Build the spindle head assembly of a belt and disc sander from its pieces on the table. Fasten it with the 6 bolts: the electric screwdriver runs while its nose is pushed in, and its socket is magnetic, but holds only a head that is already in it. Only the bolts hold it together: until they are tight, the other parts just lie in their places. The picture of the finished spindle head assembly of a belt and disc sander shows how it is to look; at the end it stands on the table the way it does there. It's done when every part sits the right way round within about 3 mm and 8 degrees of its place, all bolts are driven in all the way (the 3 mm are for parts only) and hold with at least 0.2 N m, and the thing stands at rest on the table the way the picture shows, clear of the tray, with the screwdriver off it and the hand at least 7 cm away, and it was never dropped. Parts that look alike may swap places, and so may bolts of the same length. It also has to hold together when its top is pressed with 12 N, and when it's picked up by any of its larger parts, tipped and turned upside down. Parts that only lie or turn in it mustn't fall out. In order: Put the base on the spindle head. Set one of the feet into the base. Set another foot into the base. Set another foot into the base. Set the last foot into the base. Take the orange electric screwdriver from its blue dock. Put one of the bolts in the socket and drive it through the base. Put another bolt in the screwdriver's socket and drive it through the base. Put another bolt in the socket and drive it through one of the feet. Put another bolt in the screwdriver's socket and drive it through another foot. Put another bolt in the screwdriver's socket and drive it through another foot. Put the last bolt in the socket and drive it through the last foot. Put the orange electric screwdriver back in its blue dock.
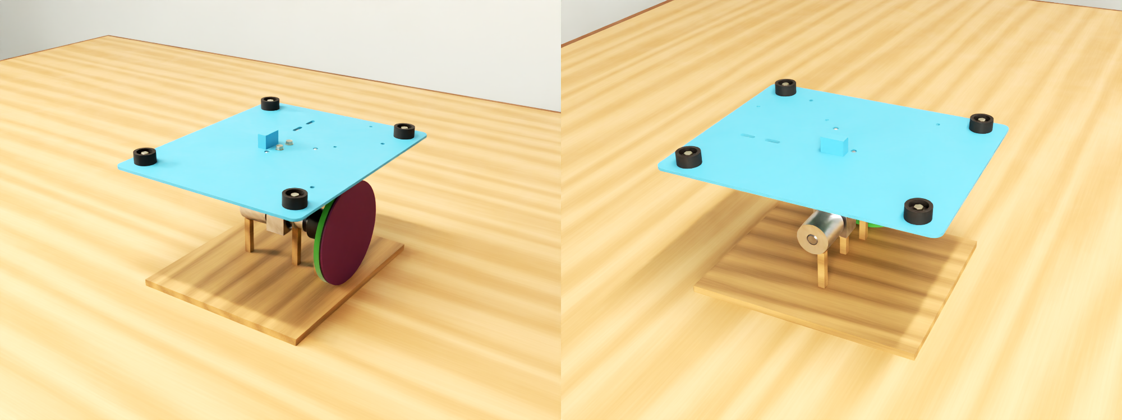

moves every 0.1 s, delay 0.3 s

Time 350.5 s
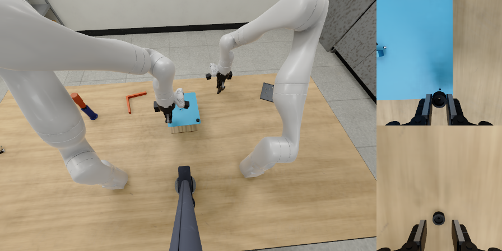C562 R551696420499600498492502600031e580562371 L477668347501600500507499400017e437535305

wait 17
L500501500
L499505499
L498508499
L498509499
L499509500
L500508499
L500505500
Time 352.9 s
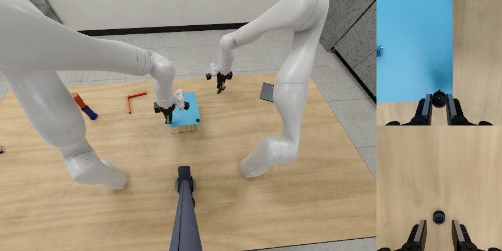C562 R551696420499600498492502600031e580561371 L477670347501600499507499400017e437535306

L500503500
hold
L500501500
L500500501500500500515
L500500500500500500509
